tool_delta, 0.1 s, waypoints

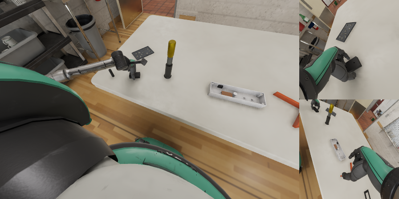R 517 183 60, -1 100 0, -26 0 97, 37, tips 15 11 124, 15 82 125, 6 43 74, -10 40 66, -22 39 60. L -128 480 453, 0 100 0, -2 0 -100, 35, tips 15 -13 124, 15 -81 125, 6 -44 74, -10 -40 66, -21 -39 59. Base. Head 26 54. Camera 499, -5 88 48, 100 6 0

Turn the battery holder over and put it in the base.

R501500501500500500501t500500500i500500500m500500499r500500500l500501499 L500500501500500501499t500500500i500500500m500500500r500500500l500500500 B500500500 E496500
